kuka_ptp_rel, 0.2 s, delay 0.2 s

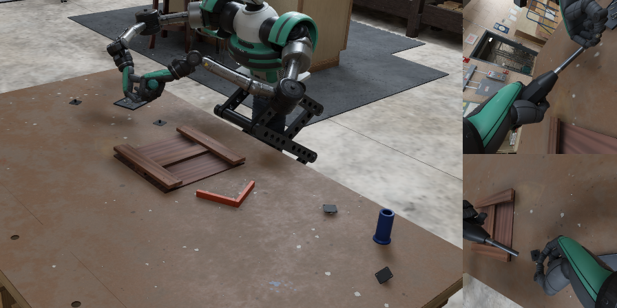R joints 91 44 -79 87 114 -63 67, 556 -36 845, -50 79 -36, 67 9 -74, 0, tips 18 40 106, 19 52 107, 6 44 64, -10 42 57, -21 41 52. L joints 74 39 -48 99 51 -60 -14, 678 118 898, 49 12 -86, -56 80 -21, 0, tips 37 -65 102, 20 -35 73, 5 -33 72, -9 -28 69, -21 -28 68. Torso joints 139. Base. Camera 1719 1680 1714, -60 -65 -47, -75 65 5

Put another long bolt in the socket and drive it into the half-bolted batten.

R: PTP_REL {A1 0.68, A2 -2.19, A3 0.23, A4 -1.99, A5 0.03, A6 -0.71, A7 0.71}
L: SET_ring({ring_x -1.0, ring_y 0.1, ring_z 0.9})
L: SET_little({little_x 0.2, little_y 0.0, little_z 1.0})
